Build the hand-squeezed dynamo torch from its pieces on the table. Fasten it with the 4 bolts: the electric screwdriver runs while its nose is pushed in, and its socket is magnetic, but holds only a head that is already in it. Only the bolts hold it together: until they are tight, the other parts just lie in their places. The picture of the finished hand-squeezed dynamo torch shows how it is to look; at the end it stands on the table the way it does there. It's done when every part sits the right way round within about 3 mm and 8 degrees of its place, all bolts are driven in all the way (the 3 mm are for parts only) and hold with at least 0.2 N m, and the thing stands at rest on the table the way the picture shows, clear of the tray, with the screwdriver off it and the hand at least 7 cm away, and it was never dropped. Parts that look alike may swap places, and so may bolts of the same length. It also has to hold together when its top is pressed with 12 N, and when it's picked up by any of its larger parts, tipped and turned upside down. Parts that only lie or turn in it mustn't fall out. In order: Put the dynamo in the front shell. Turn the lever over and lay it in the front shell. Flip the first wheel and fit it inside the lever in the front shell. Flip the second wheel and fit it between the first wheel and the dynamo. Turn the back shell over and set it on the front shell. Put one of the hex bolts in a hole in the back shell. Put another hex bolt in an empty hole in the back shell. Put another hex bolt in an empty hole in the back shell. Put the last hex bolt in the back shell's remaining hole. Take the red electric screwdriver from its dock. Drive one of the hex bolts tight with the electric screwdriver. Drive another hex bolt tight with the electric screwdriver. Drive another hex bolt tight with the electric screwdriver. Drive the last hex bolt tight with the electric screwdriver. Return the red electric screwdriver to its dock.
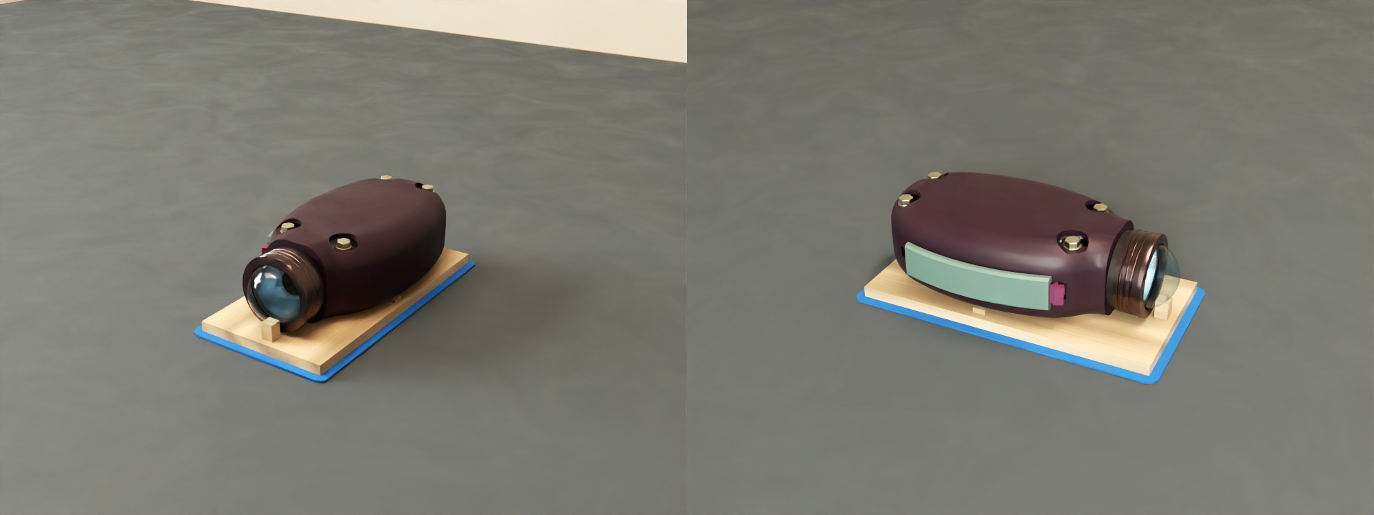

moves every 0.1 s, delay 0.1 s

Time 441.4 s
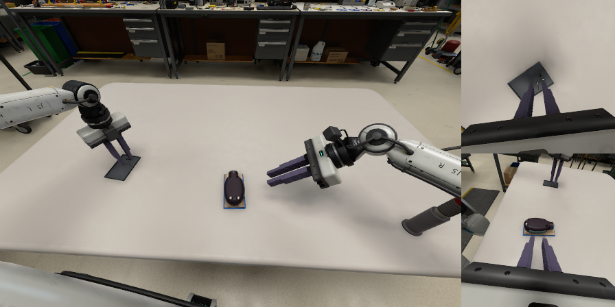C548 R533608321427567509513500599020e624555253 L407625354500600499561501579022e385538284 E512547

L500494501500510500500
L500491502500515500500e500494500
L500489502500518500500
L501489502500521500500
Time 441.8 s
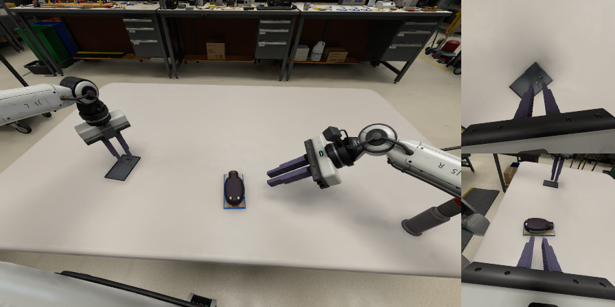C548 R533608321427567509513500599020e624556253 L407621355500600500576501565022e385537284 E512547

L501490502500524500500
L500489502500526500500
L500490502500525500500
L500492501500524500500
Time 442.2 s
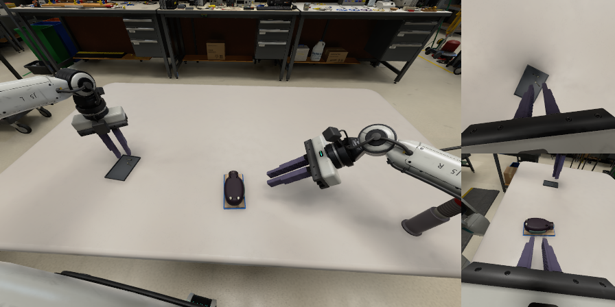C548 R533608321427567509513500599020e624556253 L408617355500600500595500532022e385536284 E512547

L501494502500525500500
L501495502500526500500
L501497502500526500500
L500498502500525500500
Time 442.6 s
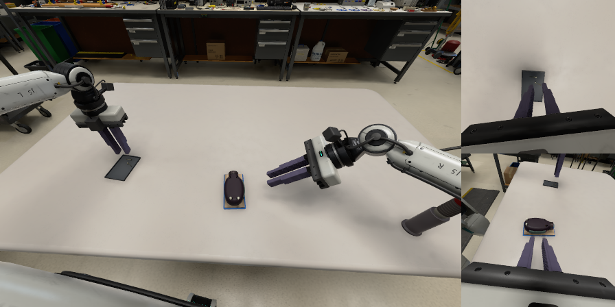C548 R533608321427567509513500599020e624556253 L408615356500600500600500493022e385536285 E512547

L500499502500525500500
L501499502500525500500
L501499502500525500500e502497502
L500500501500525500500
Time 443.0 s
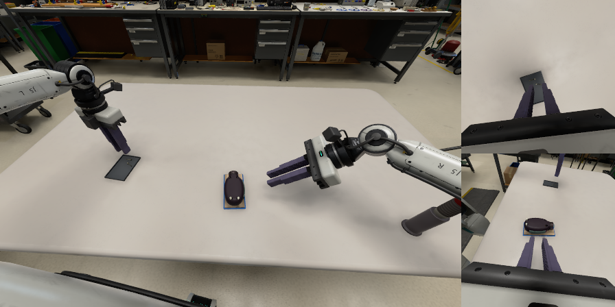C548 R533609321427567509513500599020e624556253 L409615357500600500589500455022e386536285 E512547

L500502501500524500500
L501503502500524500500
R500500500 L501503503500525500500
L500504502500526500500
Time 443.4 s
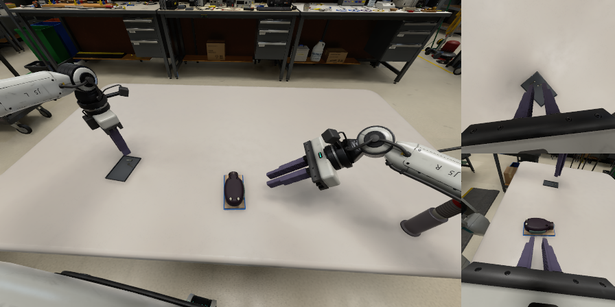C548 R533609321427567509513500599020e623556253 L409616357500600500566500425022e387537286 E512547

L500505502500525500500
L501506502500524500500
L501508502500525500500
L500509502500526500500
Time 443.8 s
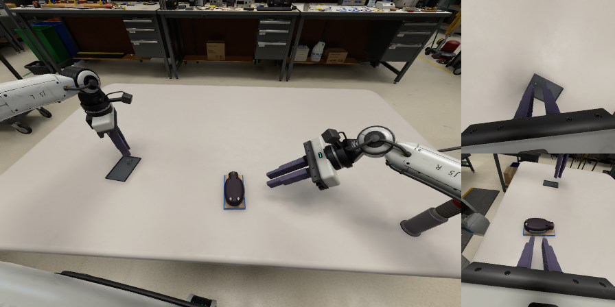C548 R533609321427567509513500599020e623556253 L409619358500600500533500405022e388538287 E512547

L500510502500525500500
L501511502500523500500
L501511502500520500500
L500511501500517500500
